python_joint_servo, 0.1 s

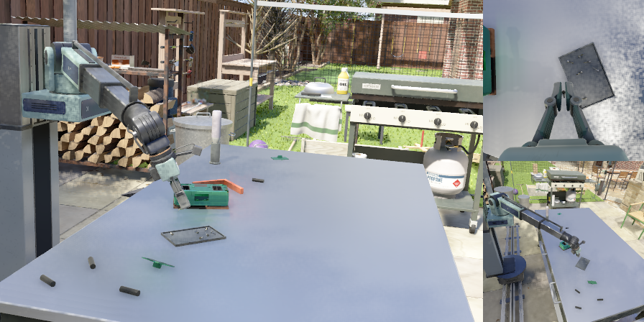R joints 48 82 187 187 25 -75 104, 690 -574 78, 40 16 -90, 38 -93 0, 6. Torso joints 675. Base. Camera 1145 -2028 555, -20 95 -23, 98 21 5
arm.servo_j([0.837, 1.424, 0.187, 0.187, 0.431, -1.305, 1.824])
arm.gripper.move(0.006)
torso.move(0.675)
base.move(0.000, 0.000, 0.000)

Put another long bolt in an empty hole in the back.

arm.servo_j([0.892, 1.377, 0.154, 0.154, 0.785, -1.278, 1.624])
arm.gripper.move(0.000)
